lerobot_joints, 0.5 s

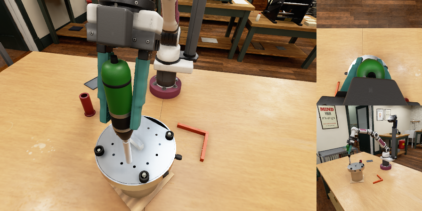R joints 3 35 45 -29 92 -24, 561 -35 372, 39 -4 -92, -11 -99 0, 35. Camera 715 33 552, -72 -6 -69, -13 99 5
{"j1.pos": 2.9, "j2.pos": 34.8, "j3.pos": 45.5, "j4.pos": -28.8, "j5.pos": 91.6, "j6.pos": -24.0, "grip.pos": 43}

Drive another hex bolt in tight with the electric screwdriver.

{"j1.pos": -0.4, "j2.pos": 39.3, "j3.pos": 36.7, "j4.pos": -31.1, "j5.pos": 96.9, "j6.pos": -25.8, "grip.pos": 31}
